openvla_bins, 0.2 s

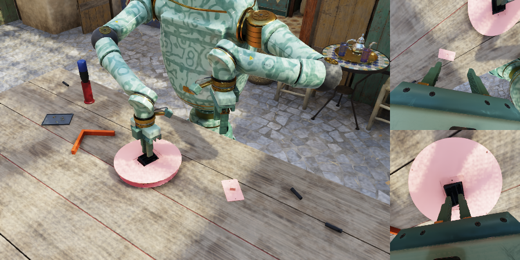R -165 73 1183, -2 81 59, 67 44 -59, 17. L 74 -21 1011, -2 81 59, -18 -58 79, 62. Base. Camera 836, 1 -80 -60

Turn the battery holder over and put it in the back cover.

128 124 125 128 128 128 39 128 128 128 128 128 128 145 128 128 128
